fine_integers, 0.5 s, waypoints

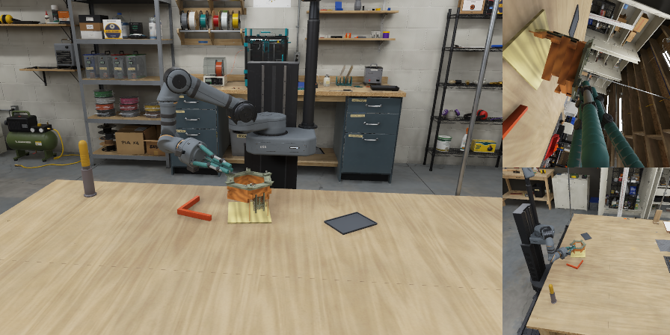R 448 -130 154, 49 85 -17, -70 50 50, 9. Base. Camera 1677 68 595, -94 -9 -33, -10 100 0
44849,-12980,15417,-4766,18236,11318,872,0,0,0

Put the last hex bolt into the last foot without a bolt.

44849,-12980,15217,-4760,18241,11319,426,2,55,2
